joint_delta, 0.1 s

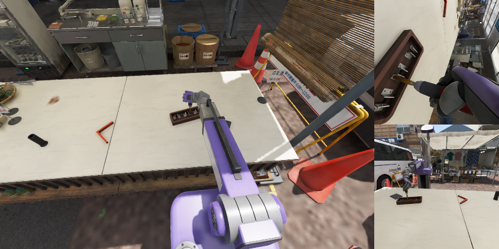R joints -2 79 102 34 -34 -109, 782 75 915, 67 -28 -68, 30 95 -10, 6, tips 16 37 120, 21 59 122, 4 56 122, -12 55 120, -27 56 107. Torso joints 683. Base. Head -5 54. Camera 30 165 1653, 58 -5 -81, -9 -100 0

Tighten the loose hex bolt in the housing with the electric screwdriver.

R500499500500499500494t503523489i499484495m500496498r500500500l500500500 B500500500
